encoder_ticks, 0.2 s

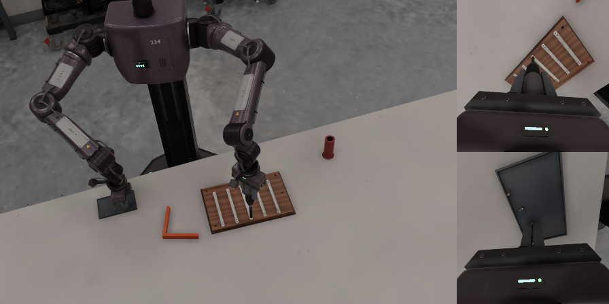R joints 71 31 -96 80 -71 -13 44, 496 -147 775, 0 2 -100, -100 -5 0, 2. L joints 107 36 -130 67 -66 24 81, 597 334 930, 1 -1 -100, -64 -77 0, 32. Torso joints 741. Base. Camera 1642 324 2324, -66 -3 -75, 3 100 -7
2853,2406,960,2960,1245,1902,2551,2,3265,2460,570,2810,1292,2317,2973,32,741,0,0,2048

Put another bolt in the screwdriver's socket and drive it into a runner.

2852,2406,959,2960,1247,1901,2550,0,3264,2456,569,2805,1289,2321,2971,0,741,0,0,2048
